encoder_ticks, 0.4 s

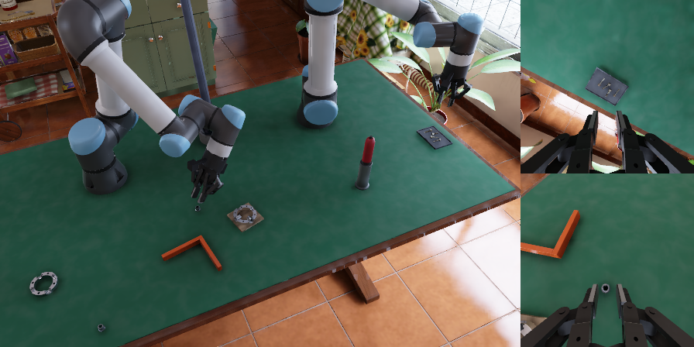R joints 46 12 126 120 124 120, 327 -142 825, 23 -57 -79, -93 -37 0, 26. L joints -66 -2 118 116 90 -125, 362 767 938, 0 0 -100, -86 -50 0, 26. Camera 1264 -282 1825, -66 25 -71, 38 92 -4
2575,2189,3481,3416,3460,3413,26,1301,2025,3387,3364,3071,621,26

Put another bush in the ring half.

2574,2198,3486,3431,3460,3412,26,1302,2025,3387,3364,3071,621,26
